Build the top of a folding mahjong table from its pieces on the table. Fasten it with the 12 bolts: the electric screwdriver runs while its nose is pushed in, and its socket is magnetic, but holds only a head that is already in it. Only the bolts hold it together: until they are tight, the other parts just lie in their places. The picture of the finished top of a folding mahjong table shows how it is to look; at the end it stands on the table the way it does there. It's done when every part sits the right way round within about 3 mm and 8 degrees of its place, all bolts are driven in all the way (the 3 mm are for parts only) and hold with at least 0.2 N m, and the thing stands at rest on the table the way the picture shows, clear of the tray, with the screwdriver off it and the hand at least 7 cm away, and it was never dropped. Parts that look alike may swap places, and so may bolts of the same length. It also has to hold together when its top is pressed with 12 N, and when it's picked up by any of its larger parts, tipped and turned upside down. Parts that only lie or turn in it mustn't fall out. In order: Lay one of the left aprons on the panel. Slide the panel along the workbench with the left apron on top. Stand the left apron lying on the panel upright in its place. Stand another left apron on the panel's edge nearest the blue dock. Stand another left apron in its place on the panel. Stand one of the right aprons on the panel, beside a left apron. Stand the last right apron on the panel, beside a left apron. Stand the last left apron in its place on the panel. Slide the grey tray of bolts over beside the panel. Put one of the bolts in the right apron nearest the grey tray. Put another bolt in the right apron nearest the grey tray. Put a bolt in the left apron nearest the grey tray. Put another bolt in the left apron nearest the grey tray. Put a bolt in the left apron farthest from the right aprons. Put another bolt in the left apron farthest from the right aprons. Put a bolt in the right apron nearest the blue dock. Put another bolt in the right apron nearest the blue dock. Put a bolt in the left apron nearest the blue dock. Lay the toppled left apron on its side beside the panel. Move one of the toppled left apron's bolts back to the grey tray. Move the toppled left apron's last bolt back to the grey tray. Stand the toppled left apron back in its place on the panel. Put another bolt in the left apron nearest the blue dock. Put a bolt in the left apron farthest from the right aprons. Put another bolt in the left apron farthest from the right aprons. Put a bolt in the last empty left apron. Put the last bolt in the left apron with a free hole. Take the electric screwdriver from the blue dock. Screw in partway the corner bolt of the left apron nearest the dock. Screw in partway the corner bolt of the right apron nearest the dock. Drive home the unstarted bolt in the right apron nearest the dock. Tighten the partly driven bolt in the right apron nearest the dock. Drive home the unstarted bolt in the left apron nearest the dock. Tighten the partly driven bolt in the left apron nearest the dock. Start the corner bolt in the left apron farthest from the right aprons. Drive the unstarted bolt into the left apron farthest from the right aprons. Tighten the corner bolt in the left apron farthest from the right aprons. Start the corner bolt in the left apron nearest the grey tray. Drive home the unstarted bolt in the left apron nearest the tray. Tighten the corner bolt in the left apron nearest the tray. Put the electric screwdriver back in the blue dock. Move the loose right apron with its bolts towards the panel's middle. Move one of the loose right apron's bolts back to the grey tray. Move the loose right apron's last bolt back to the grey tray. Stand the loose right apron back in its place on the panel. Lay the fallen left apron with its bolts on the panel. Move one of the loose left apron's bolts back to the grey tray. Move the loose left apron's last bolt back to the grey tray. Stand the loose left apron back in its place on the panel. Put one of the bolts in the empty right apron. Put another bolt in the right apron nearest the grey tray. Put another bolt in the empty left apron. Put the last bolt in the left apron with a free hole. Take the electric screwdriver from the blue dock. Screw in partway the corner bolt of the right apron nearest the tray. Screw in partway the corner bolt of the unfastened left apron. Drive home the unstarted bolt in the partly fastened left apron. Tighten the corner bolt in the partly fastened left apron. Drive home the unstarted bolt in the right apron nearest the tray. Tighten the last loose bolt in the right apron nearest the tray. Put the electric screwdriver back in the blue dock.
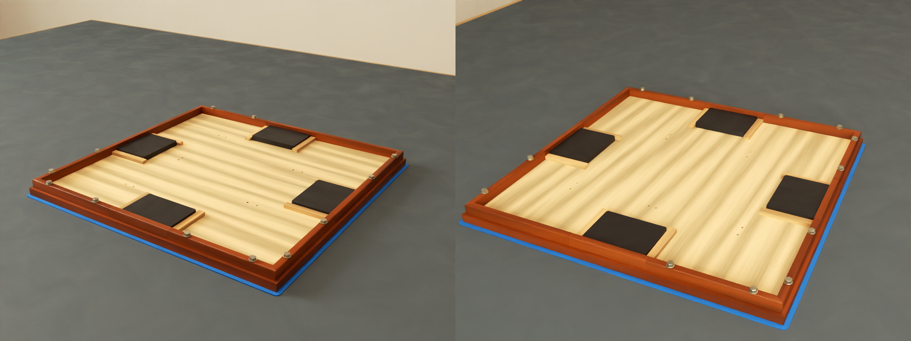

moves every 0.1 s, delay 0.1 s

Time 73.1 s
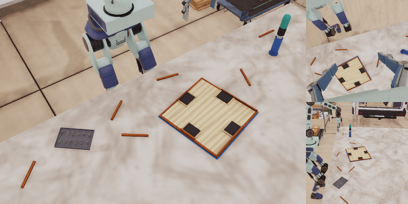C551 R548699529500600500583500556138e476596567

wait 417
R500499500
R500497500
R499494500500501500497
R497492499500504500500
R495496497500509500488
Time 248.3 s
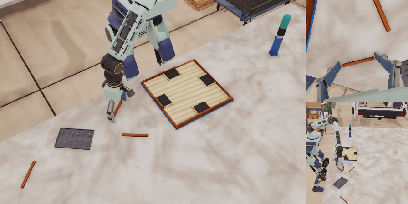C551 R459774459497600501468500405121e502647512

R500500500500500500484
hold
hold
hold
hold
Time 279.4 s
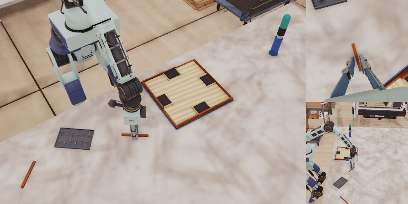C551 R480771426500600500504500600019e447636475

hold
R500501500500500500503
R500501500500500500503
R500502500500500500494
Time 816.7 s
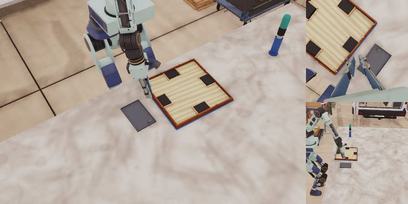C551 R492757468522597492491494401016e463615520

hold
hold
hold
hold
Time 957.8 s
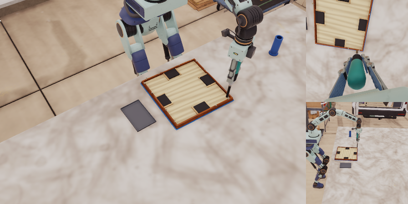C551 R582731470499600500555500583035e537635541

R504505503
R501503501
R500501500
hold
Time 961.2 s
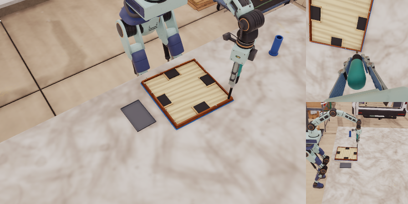C551 R584736471500600500553500585035e539637540

R499505501
hold
R500505500
R500506500
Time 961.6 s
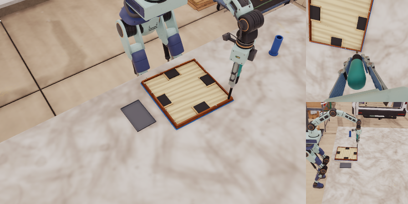C551 R584737471500600500553500585035e538637540

hold
hold
hold
hold
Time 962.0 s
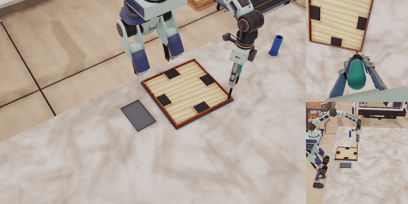C551 R584737471500600500553500585035e539637540

hold
hold
hold
R500506500
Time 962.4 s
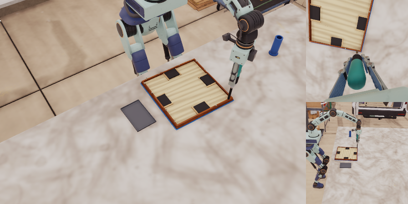C551 R584737471500600500553500585035e539637540

hold
hold
hold
hold
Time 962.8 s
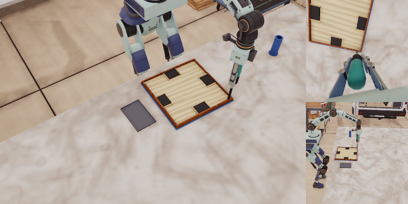C551 R584737471500600500553500585035e539638540

R500505501
hold
hold
hold
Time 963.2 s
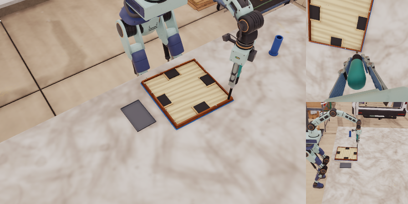C551 R584737471500600500553500585035e539637540

hold
hold
hold
hold
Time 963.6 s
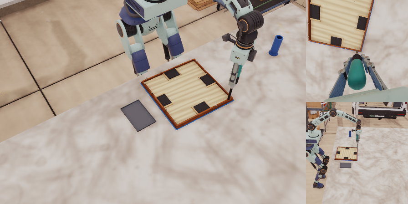C551 R584737471500600500553500585035e538637540

R499505500
R499506500
hold
hold
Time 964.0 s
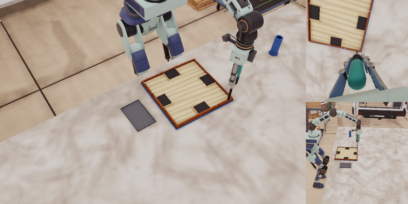C551 R584738471500600500553500585035e538637540

hold
hold
hold
hold
hold
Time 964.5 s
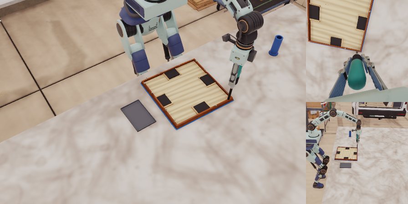C551 R584738471500600500553500585035e538637540

R500496501
R500474500
R500463500
R500471500
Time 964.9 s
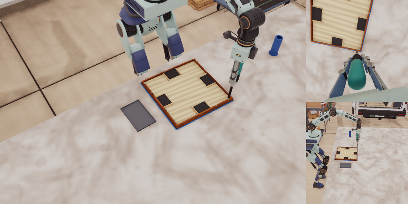C551 R584731471499600500553500585035e538636541

R500491501
hold
hold
hold
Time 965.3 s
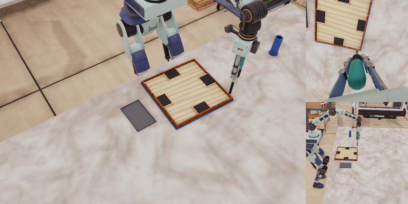C551 R584727471499600500553500585035e538634542

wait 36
R499499500
R495497498
R489495495500502500500
R478492489500504500500
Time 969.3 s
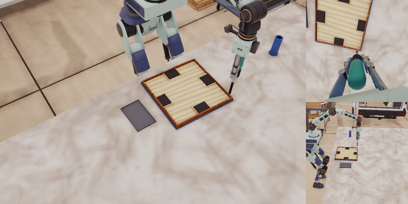C551 R583727471499600500553500585035e537634542

R468491484500506500500
R459493480500508499500
R455496478500509500500
R453499477500510500500
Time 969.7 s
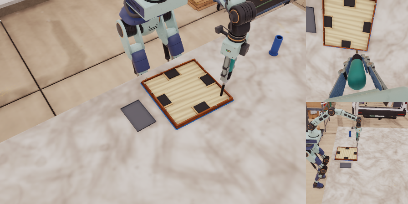C551 R568724463500600500562500579035e529633539

R453501477500510500500
R453502477500510500500
R453503476499510501500
R454507476499509501500
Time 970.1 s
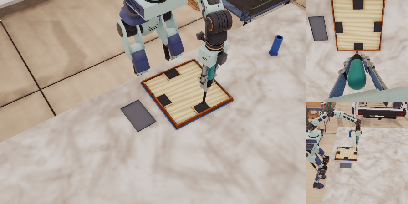C551 R550725454500600501572499570035e523635535

R455509477500509500500
R460511480500508500500
R469512485499506500500
R482509491499504501500
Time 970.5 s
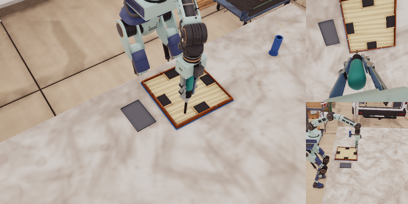C551 R529730443500600501581499559035e514643527

R491505495
R497502498
hold
hold
